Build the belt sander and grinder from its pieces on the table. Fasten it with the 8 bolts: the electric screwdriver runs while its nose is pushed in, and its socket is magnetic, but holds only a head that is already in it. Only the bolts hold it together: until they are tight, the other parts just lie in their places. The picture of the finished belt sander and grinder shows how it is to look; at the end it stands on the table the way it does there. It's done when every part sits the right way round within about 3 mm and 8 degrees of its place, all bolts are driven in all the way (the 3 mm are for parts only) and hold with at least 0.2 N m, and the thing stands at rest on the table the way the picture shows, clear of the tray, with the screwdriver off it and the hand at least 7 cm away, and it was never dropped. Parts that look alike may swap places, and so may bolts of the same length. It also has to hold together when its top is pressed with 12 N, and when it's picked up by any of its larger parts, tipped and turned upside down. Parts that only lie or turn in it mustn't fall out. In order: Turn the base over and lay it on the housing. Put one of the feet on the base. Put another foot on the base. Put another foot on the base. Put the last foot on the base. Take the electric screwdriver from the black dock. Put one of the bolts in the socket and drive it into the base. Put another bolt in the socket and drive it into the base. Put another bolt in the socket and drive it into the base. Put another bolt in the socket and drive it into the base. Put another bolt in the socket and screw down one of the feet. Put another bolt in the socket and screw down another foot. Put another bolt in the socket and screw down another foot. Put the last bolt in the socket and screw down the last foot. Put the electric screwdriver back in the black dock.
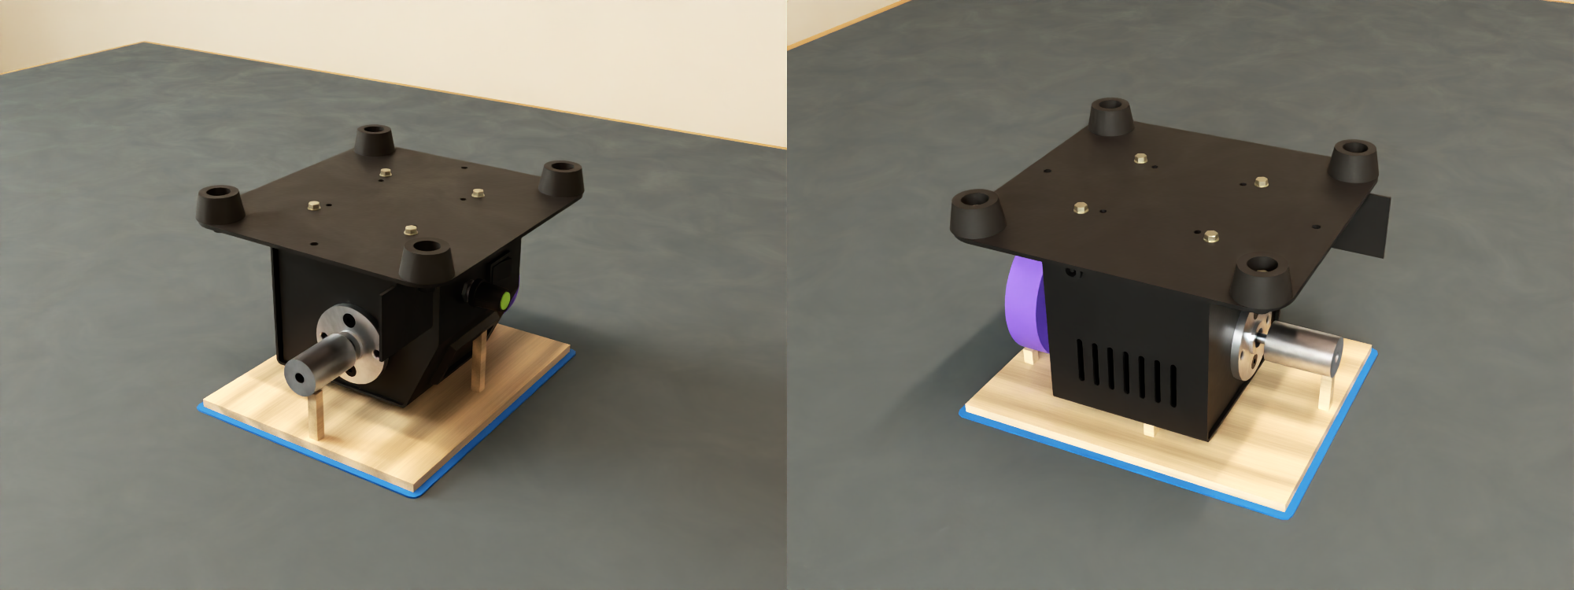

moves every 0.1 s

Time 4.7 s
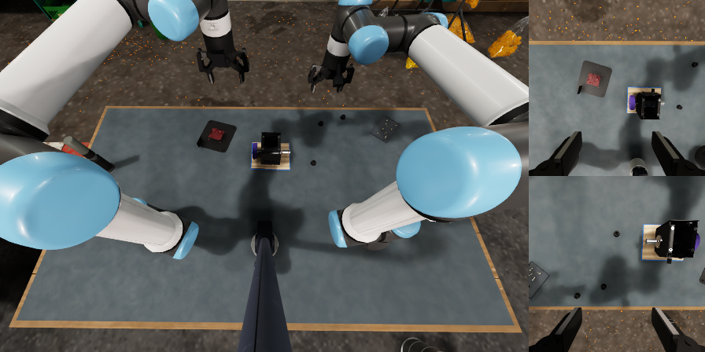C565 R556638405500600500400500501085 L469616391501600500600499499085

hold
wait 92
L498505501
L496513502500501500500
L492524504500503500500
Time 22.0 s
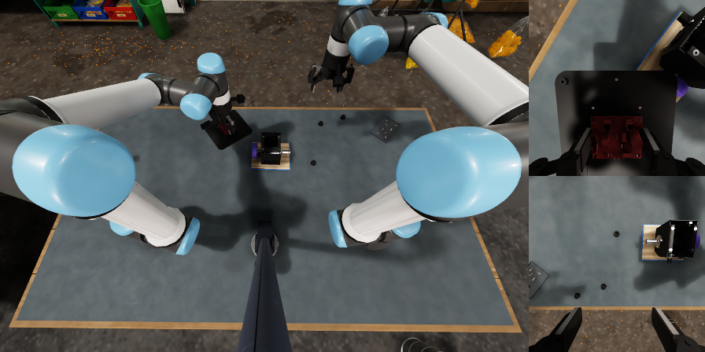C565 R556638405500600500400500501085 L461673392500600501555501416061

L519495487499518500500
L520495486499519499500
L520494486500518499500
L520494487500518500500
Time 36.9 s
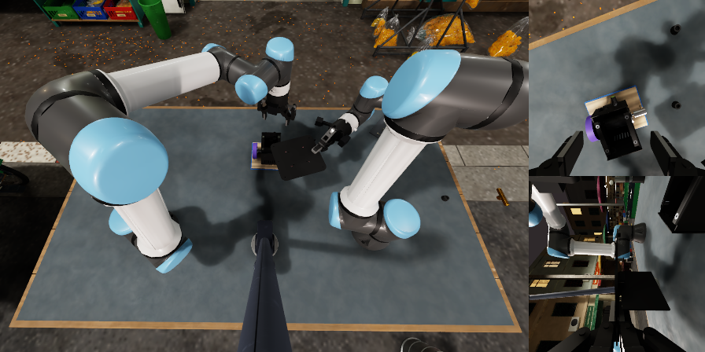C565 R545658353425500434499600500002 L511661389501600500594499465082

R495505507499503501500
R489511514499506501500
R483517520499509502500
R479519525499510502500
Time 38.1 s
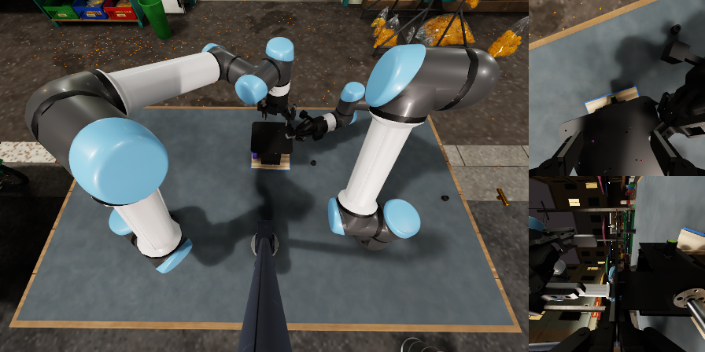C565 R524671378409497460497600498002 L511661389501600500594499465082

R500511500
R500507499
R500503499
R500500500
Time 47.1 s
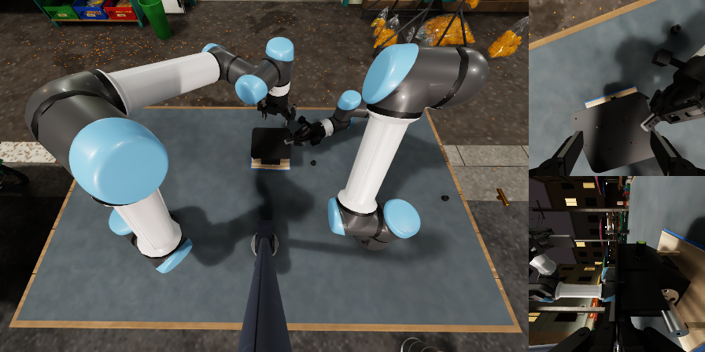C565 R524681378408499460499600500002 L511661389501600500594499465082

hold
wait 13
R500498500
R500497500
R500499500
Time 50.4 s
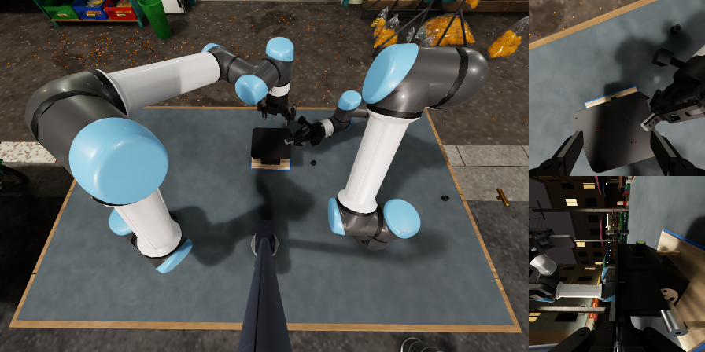C565 R524681378408499460499600500002 L511661389501600500594499465082

R500497500
hold
R499498499
R499501499
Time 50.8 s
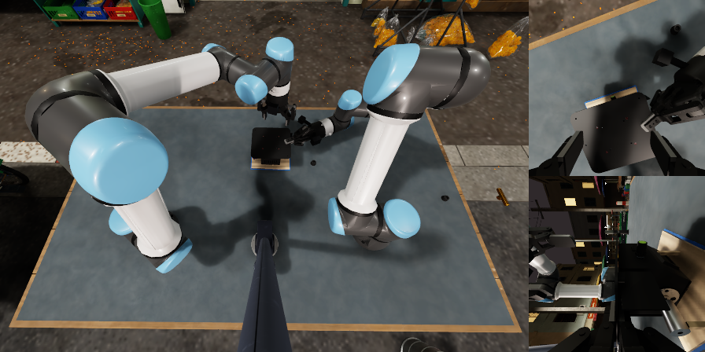C565 R524680378408500460500600500002 L511661389501600500594499465082

hold
hold
hold
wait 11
R500500501
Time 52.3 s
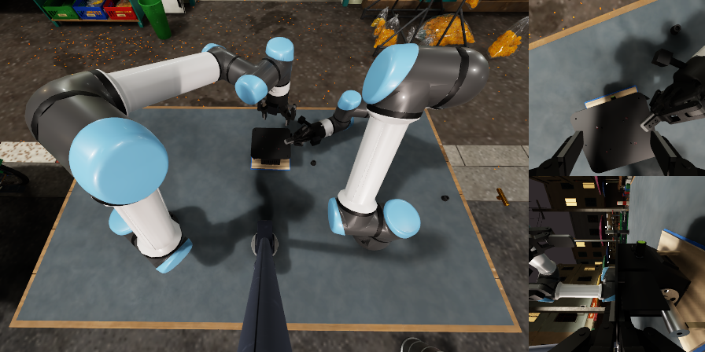C565 R524680378408500460500600500002 L511661389501600500594499465082

R500501501
hold
hold
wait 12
R500499500
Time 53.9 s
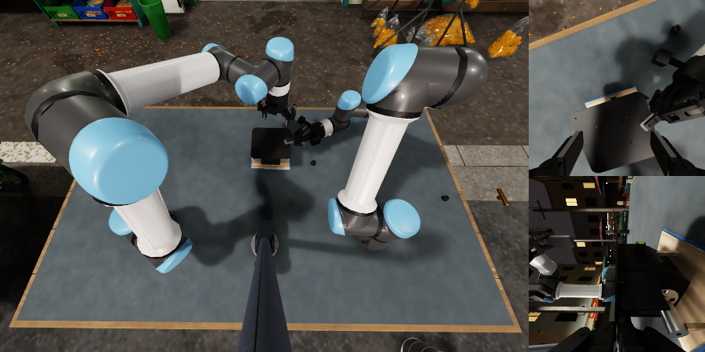C565 R524681378408499460499600500002 L511661389501600500594499465082

hold
hold
R501501499
hold
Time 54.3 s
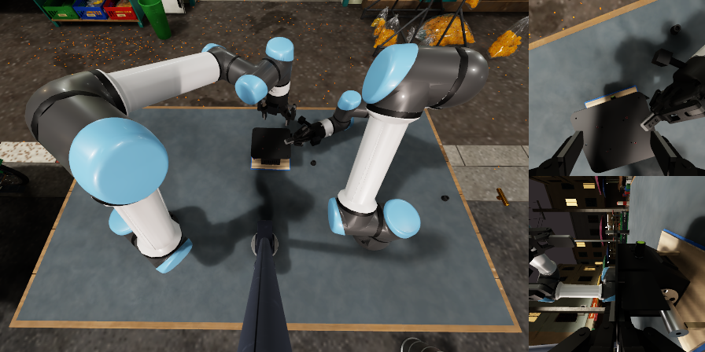C565 R524681378408499460499600500002 L511661389501600500594499465082

hold
hold
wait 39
R500502500501499499514
R500502500501499499509
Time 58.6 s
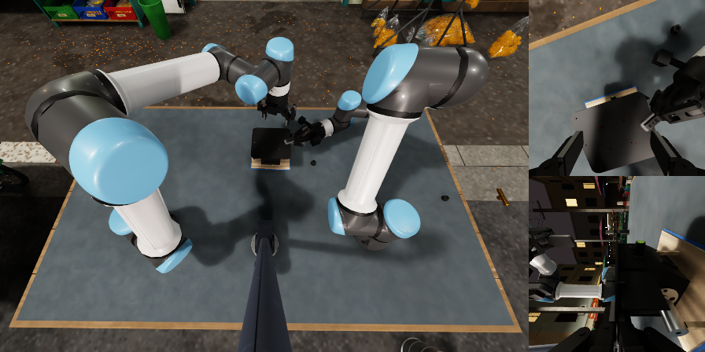C565 R524681378408499460499600500002 L511661389501600500594499465082

hold
hold
hold
hold
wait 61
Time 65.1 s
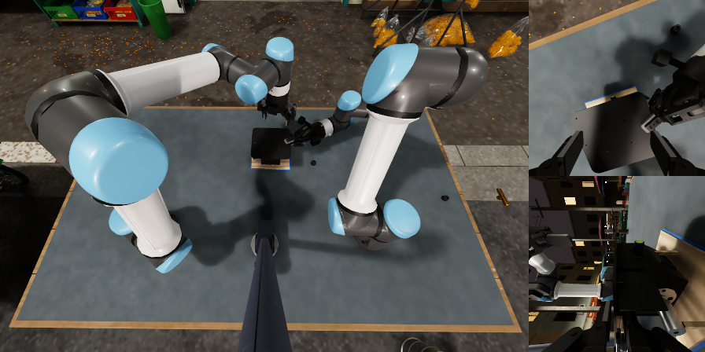C565 R524681378409500459500600501015 L511661389501600500594499465082

R502500501 L500498500
R508500504 L499492500
R515499507 L496483499500501500500
R523497510 L491473498
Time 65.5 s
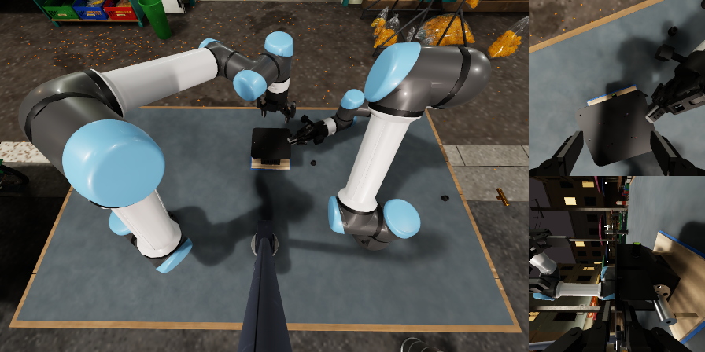C565 R527681380409500460500600501015 L510657389501600500594499465082

R529492511500500500505 L484467497500502500500
R531484505502499498500 L471472494500503500500
R532480497504499495500 L459484493499505501500
R538488488507498492500 L452494493499505501500
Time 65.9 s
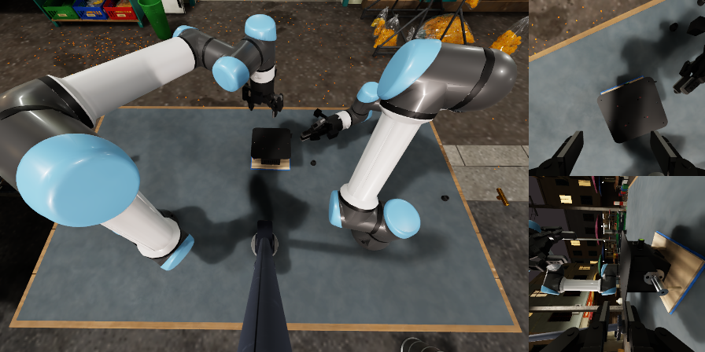C565 R541675382409505460503600504020 L498646387501600500592499460082

R543500482509498490504 L449500494500505500500
R546505481510498489500 L448501494500506500500
R547506481510497488505 L449500493500506501497
R547508481510497488500 L450500492500505501500
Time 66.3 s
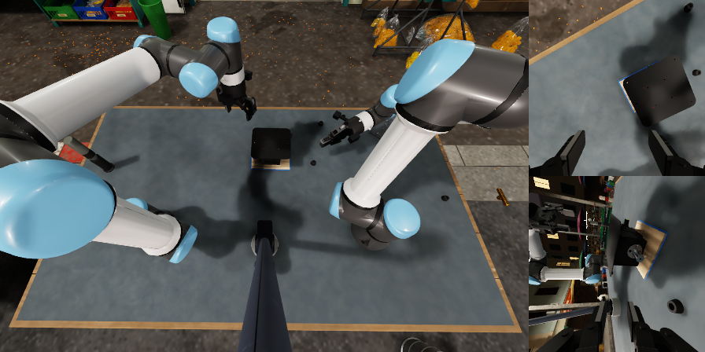C565 R560676374412524460518597517028 L476646384502600501588499453079

R547509482510497488504 L450501493500505501500
R547509482510496488500 L450502494500506502500
R549508482511496487504 L449502493500506502500
R548508483510497487500 L449501492499505501500
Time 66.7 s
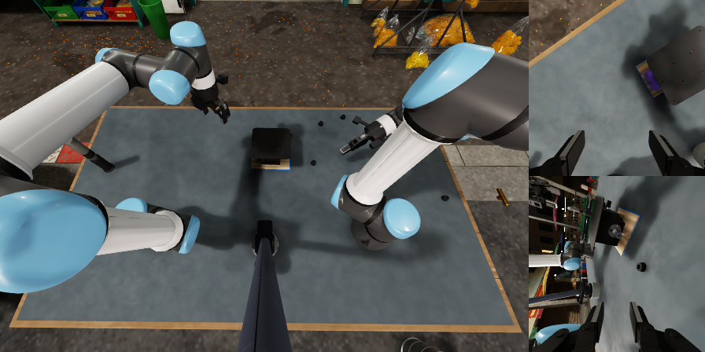C565 R584680366419546463534587534036 L451646381502600501583499445079

R548507484510497487504 L448499491499505501496
R548508482510496488500 L448498492500506501500
R548509481510496488503 L450497493500506501495
R549510480509496487500 L451498494500505501500
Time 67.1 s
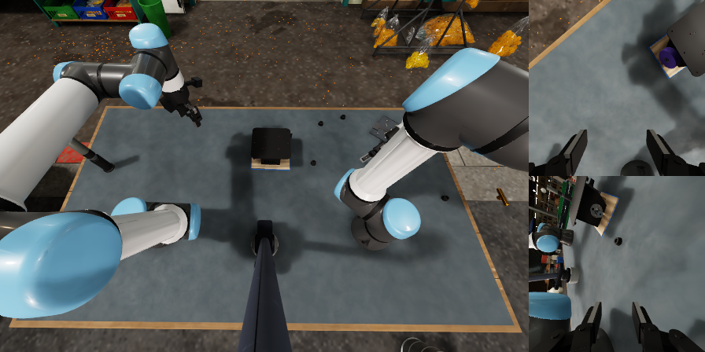C565 R605684358430564469547575548041 L429646378502600501578499438074

R550510479509496486500 L451499494500505502500
R549508480509496487500 L452501493499505502500
R547507481508495487500 L451502492499506501497
R546508480507494486500 L449501492500506501500
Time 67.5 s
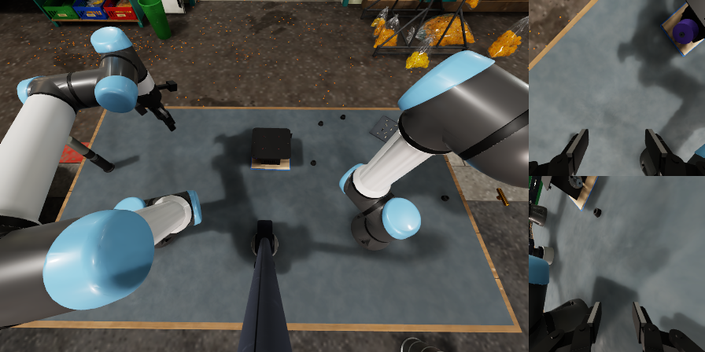C565 R626687349444579475556558559041 L408646375502600501573499431071

R545508480507494486500 L449500492500505501500
R546507481507494486500 L450500492500505501500
R548506482507494487500 L450501493500506501497
R549508482507495486500 L449500493499506502500
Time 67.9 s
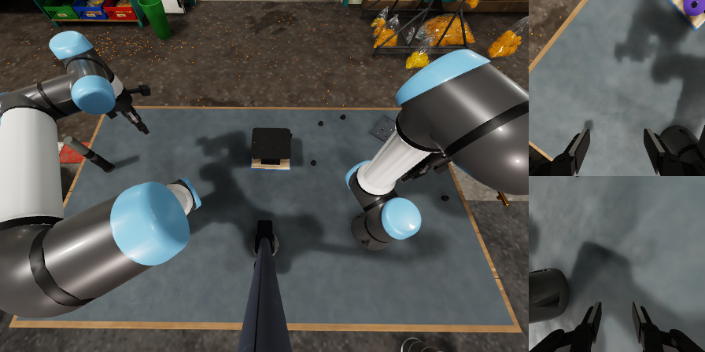C565 R643690342459589480560543568041 L389646372502600502567500426069

R548509481507495486500 L450500493499505502500
R550508481507494486500 L449499494500505501500
R551506481507494486500 L449498494500505501500
R550505481507495487500 L450499493499506501500
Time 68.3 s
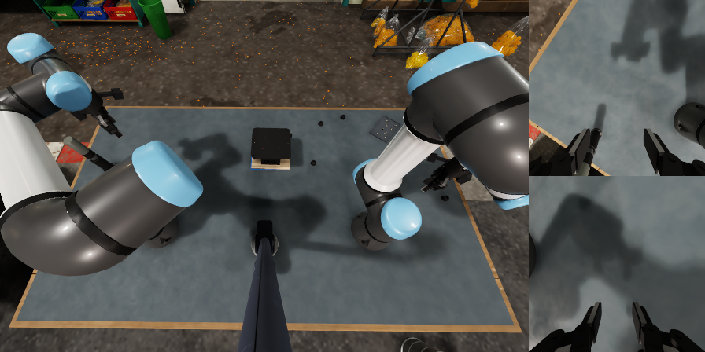C565 R667694333480597490561521577041 L365645368501600502560501420068

R548506482507495487500 L450502492499506501496
R545507484506495487500 L451502492500505501500
R539507486505496488500 L452500493500505501500
R528506489504497491500 L450499493500506501500
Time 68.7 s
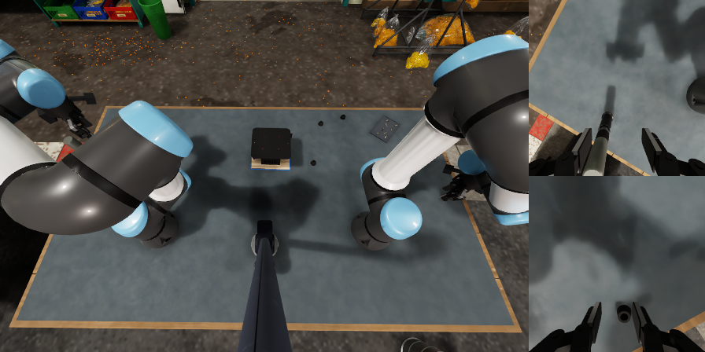C565 R686696326496600498558504581041 L344646365501600501553501415064

R516503493503498494500 L451501493499506501500
R508501497 L454502493499505501500
L460503494500504501503
L470503496500503501500
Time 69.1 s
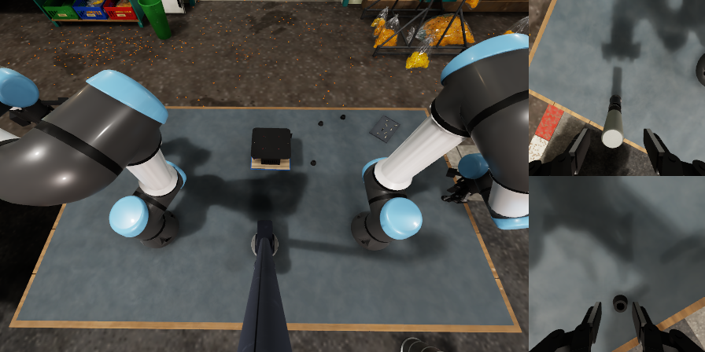C565 R689697325499600500557500582041 L325647362500600501547501412067

L481504498500502501494
L491502500
hold
L500500500
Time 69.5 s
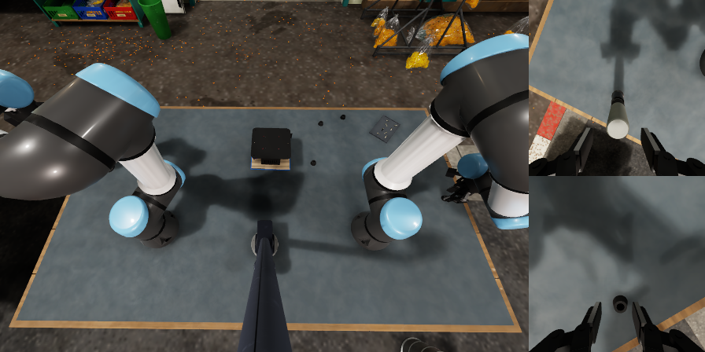C565 R688697325500600500557500582041 L322647362500600501546501411062

hold
hold
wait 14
R502502499
R505507499
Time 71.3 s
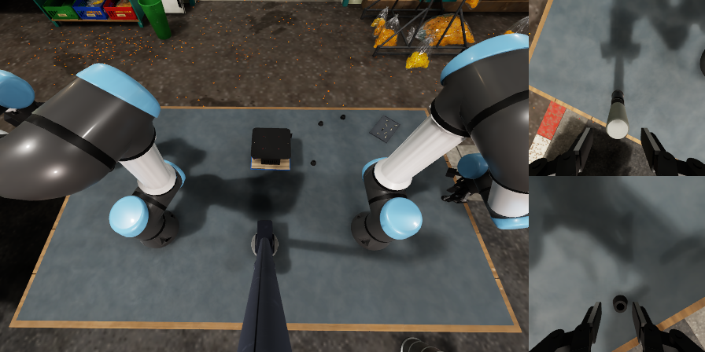C565 R689697325500600500557500582041 L322647362500600501546501411062

R508511499
R507512499
R505512500
R502511500
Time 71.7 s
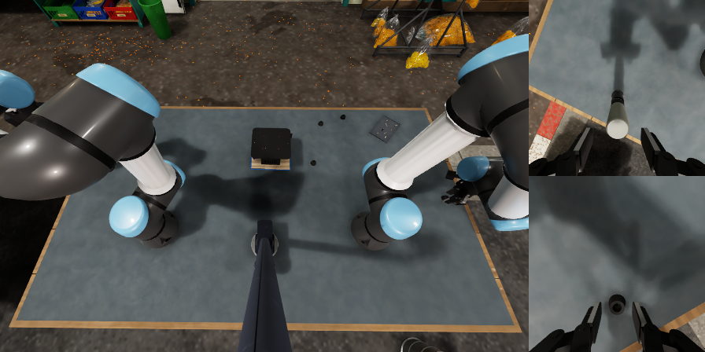C565 R692702324499600500557501582041 L322647362500600501546501411062

R500508500
hold
hold
hold
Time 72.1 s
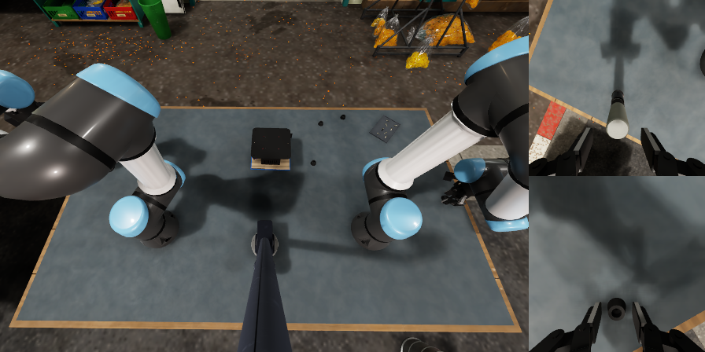C565 R692704324500600500557500582041 L322647362500600501546501411062

R500500500500500500460
hold
hold
hold
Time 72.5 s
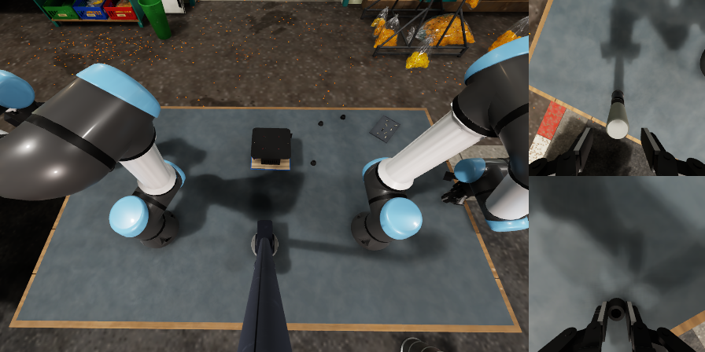C565 R692704324499600500557501582023 L322647362500600501546501411062

hold
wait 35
R500497500
R501490501
R498481504
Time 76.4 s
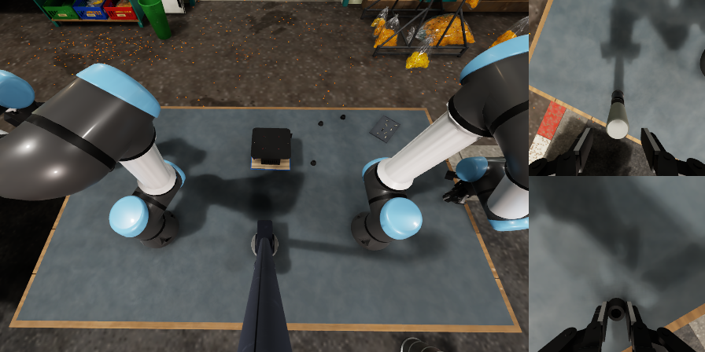C565 R692701325500600500557500582023 L322647362500600501546501411062

R491474511
R482473519
R472479526
R465484531
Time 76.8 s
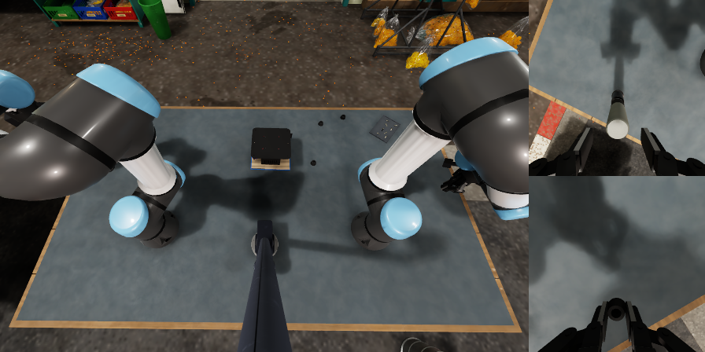C565 R682691334500600499557500582023 L322647362500600501546501411062

R463486533
R463487533
R464487533
R464486533
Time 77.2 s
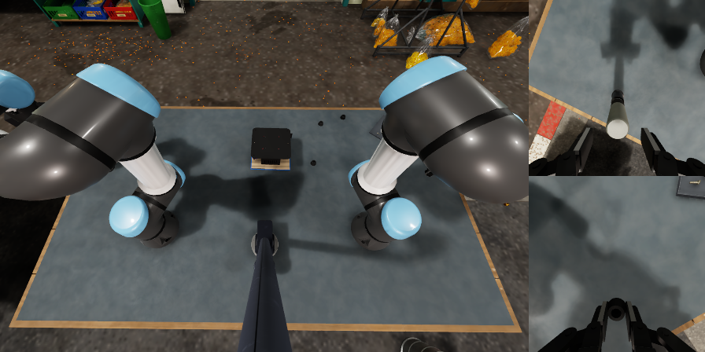C565 R667685348501600499557501582023 L322647362500600501546501411062

R462485532
R459485530
R457486529
R455487527
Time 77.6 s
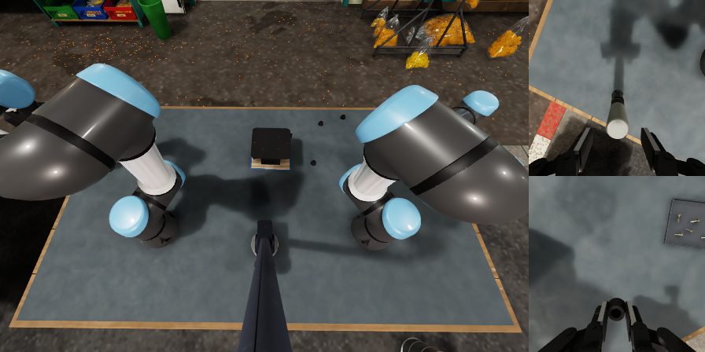C565 R649679361501600499557501582023 L322647362500600501546501411062

R453488524
R452490520
R452491515
R450492511
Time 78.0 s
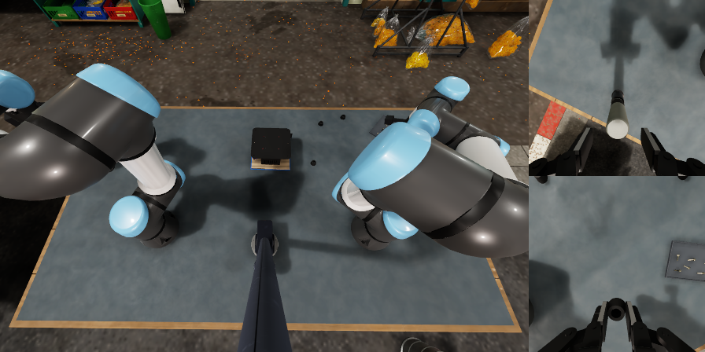C565 R628674368501600499557500582023 L322647362500600501546501411062

R449493509
R449494507
R449496503
R448499499
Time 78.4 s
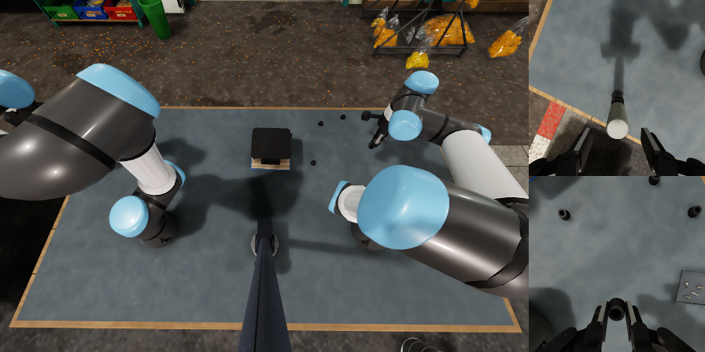C565 R609672370501600499557500582023 L322647362500600501546501411062

R448501497
R446499496
R447497496
R447496496
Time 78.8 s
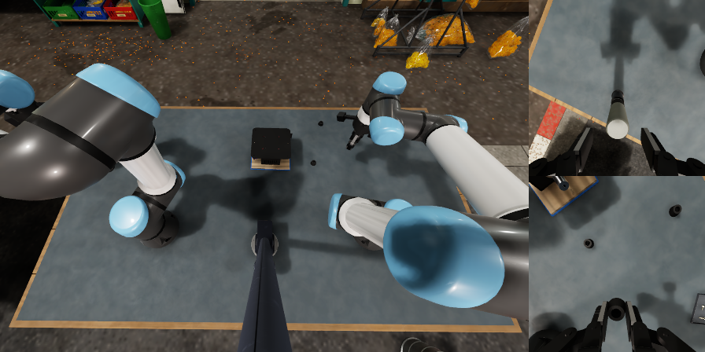C565 R583671368501600499557500582023 L322647362500600501546501411062

R448497494
R449498493
R449499493
R448498493
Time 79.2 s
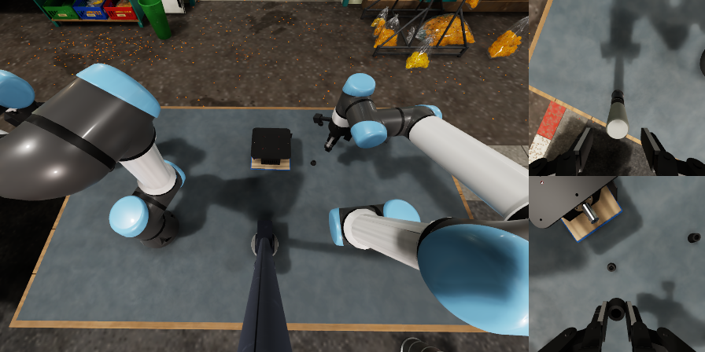C565 R561670365501600500557500582023 L322647362500600501546501411062

R448498492
R449498492
R450498493
R450497494
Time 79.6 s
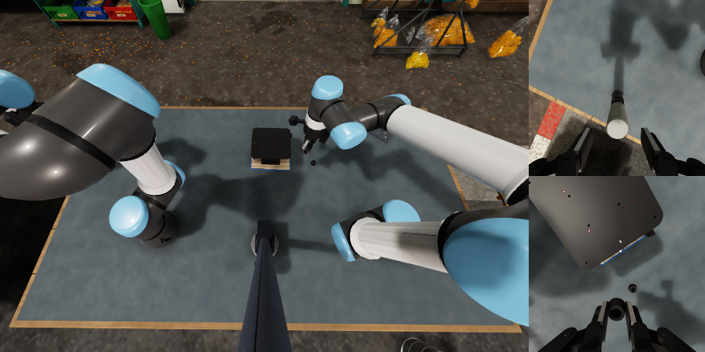C565 R539669362501600500557500582023 L322647362500600501546501411062

R453498495
R458501496
R470508497
R483513499
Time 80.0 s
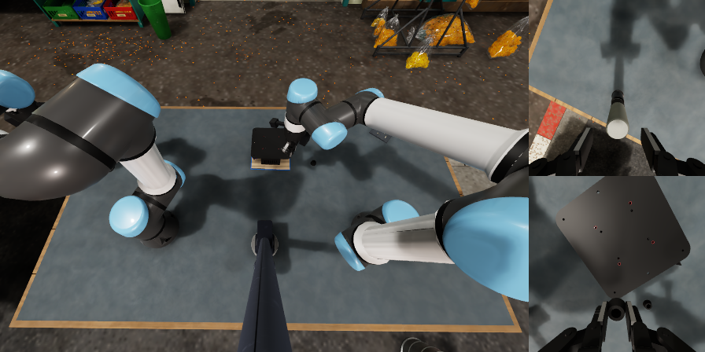C565 R525670360501600500557500582023 L322647362500600501546501411062

R491515501
R497513501
hold
hold
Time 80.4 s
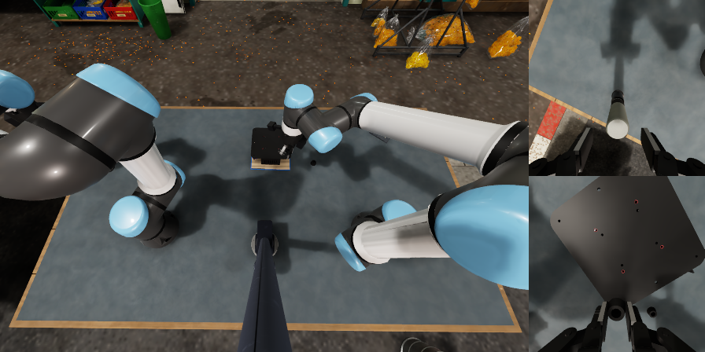C565 R523675360500600499557500582023 L322647362500600501546501411062

R500500500
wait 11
R500501500
R501504500
R501505500
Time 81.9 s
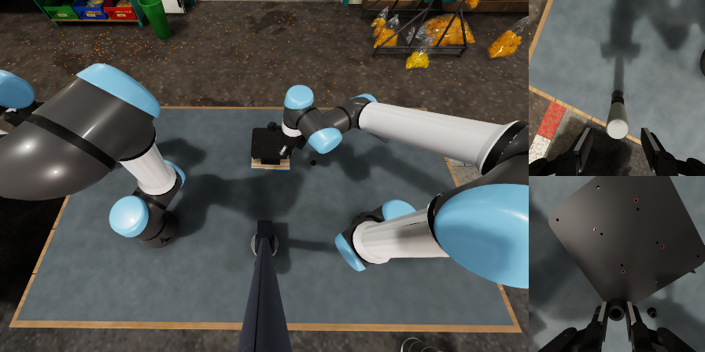C565 R523676360500600499557500582023 L322647362500600501546501411062

R500503500
R499501500
R500501500
R500502501
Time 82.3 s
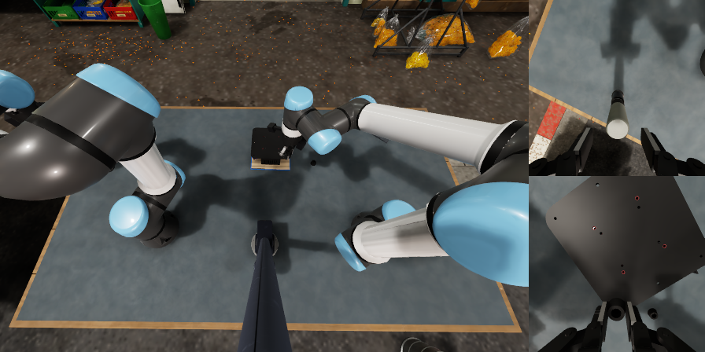C565 R523677360500600500557500582023 L322647362500600501546501411062

R501501501
R501501500
R500500500
hold
hold
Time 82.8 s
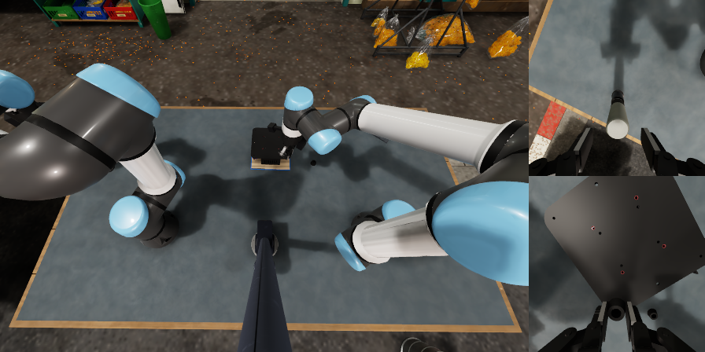C565 R523677361500600500557500582023 L322647362500600501546501411062

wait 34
R500500500500500500514
R500500500500500500513
hold
hold
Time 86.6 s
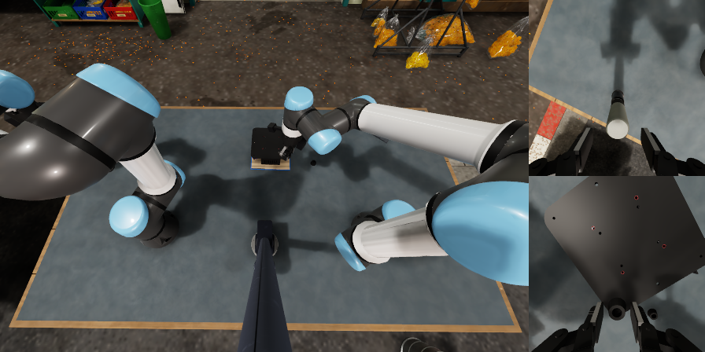C565 R523677361500600500557500582036 L322647362500600501546501411062

R501498500
R501491500
R501484501
R502478501
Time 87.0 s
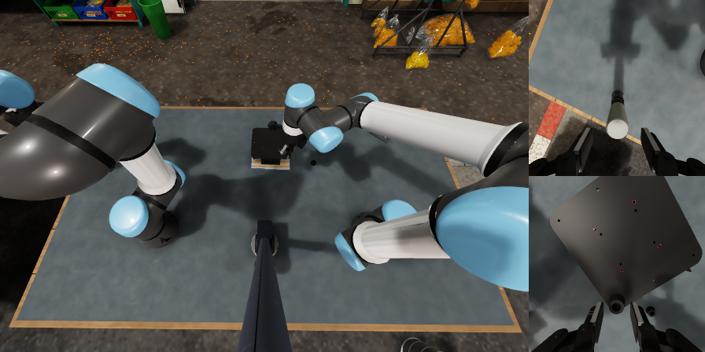C565 R523673361500600500557500582036 L322647362500600501546501411062

R509481502500498500505
R523493504500495500500
R536505507500493499500
R542508510500492499500
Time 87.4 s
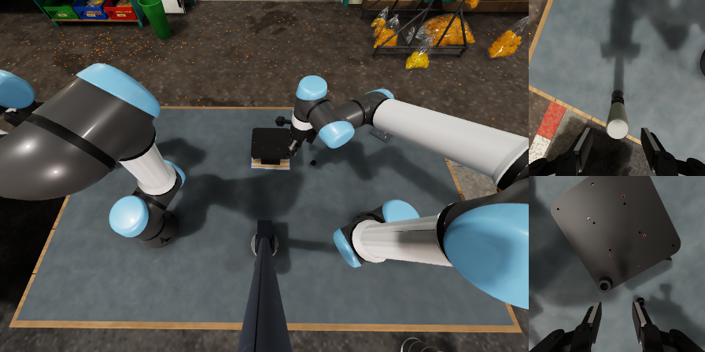C565 R532669362500600500552500585041 L322647362500600501546501411062

R544510511500491500500
R543515509500492500500
R537523507500493499500
R526534506500495499500
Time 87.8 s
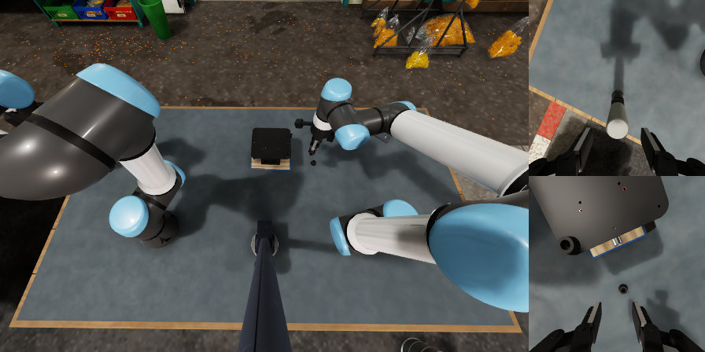C565 R550676367499600500541501591041 L322647362500600501546501411062

R515542505500497499500
R508543502
R503536500501499499500
R501525499
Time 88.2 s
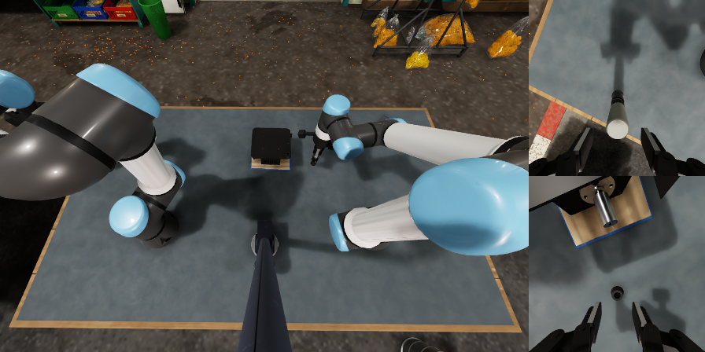C565 R555693368500600499538501592041 L322647362500600501546501411062

R500515500
hold
hold
hold
